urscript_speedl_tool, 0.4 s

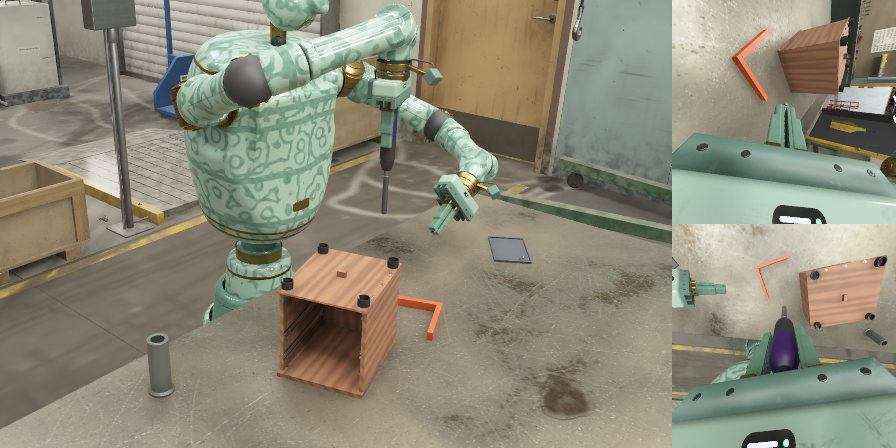R 116 398 1339, 0 100 0, -34 0 -94, 31. L 248 650 1484, -54 51 -67, -59 -80 -13, 2. Base. Camera 809, 1 40 92, 100 -3 0

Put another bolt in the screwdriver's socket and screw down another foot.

speedl(in_tool([0.000, 0.000, 0.000, 0.00, 0.00, 0.00]), a=5) # right
rq_move(207) # right
speedl(in_tool([0.038, 0.118, 0.089, -0.38, 0.29, 1.20]), a=5) # left
rq_move(244) # left
set_base([0.000, 0.000, 0.000])
